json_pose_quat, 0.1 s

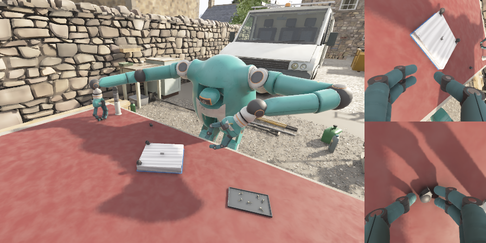R 461 -669 778, 0 0 -100, -96 -28 0, 31, tips 0 -24 146, 12 23 147, -12 23 147. L 420 172 895, 25 -63 -74, -25 -78 58, 29, tips 0 24 145, 12 -22 146, -12 -23 147. Base. Camera 1048 486 1312, -72 -55 -43, -61 79 2
{"right": {"position": [0.461, -0.669, 0.778], "rotation": [0.000, 0.799, -0.601, 0.000], "gripper": 0.031, "thumb": [0.000, -0.024, 0.146], "index": [0.012, 0.023, 0.147], "middle": [-0.012, 0.023, 0.147]}, "left": {"position": [0.420, 0.172, 0.895], "rotation": [0.326, 0.928, -0.079, 0.162], "gripper": 0.029, "thumb": [0.000, 0.024, 0.145], "index": [0.012, -0.022, 0.146], "middle": [-0.012, -0.023, 0.147]}, "base": [0.000, 0.000, 0.000]}

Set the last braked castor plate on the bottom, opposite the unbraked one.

{"right": {"position": [0.461, -0.669, 0.777], "gripper": 0.029, "thumb": [0.000, -0.021, 0.146], "index": [0.012, 0.020, 0.147], "middle": [-0.012, 0.020, 0.147]}, "left": {"rotation": [0.326, 0.928, -0.079, 0.161], "thumb": [0.000, 0.023, 0.145]}}
